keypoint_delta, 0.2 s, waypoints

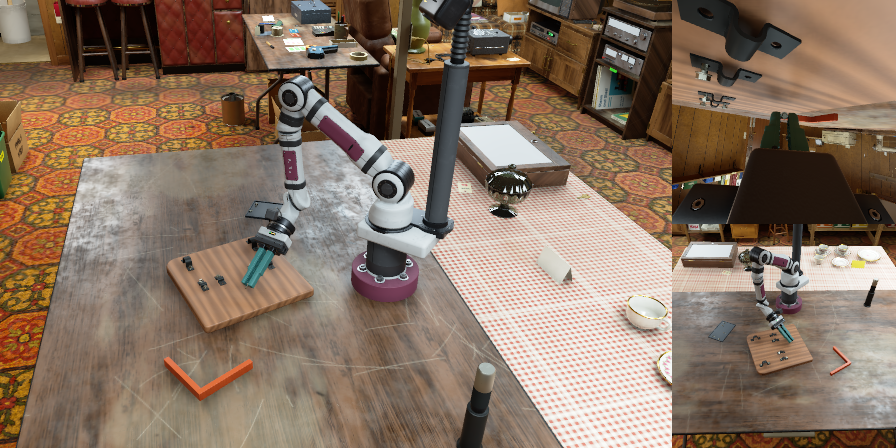R -181 883 1163, -43 52 -74, 87 0 -50, 8. Camera 932, 2 52 85, 100 -3 0

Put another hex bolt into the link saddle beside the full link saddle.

R500499500507500496493500504
